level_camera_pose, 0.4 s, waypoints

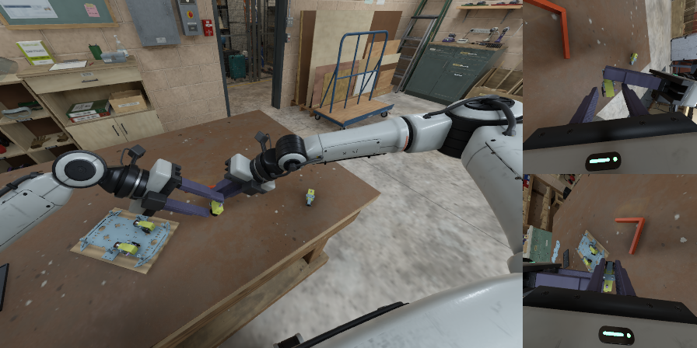R -129 389 328, -74 66 12, 67 71 22, 22. L -134 379 285, 67 71 23, 67 -71 21, 56. Base. Head -18 43. Camera 544, 0 68 73, 100 0 0
R468597332426566512567571522022 L467595321567571523567429521056 B500500500 E500500

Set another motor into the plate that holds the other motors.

R468597332426566512567571523000 L469597322567571523567429521016
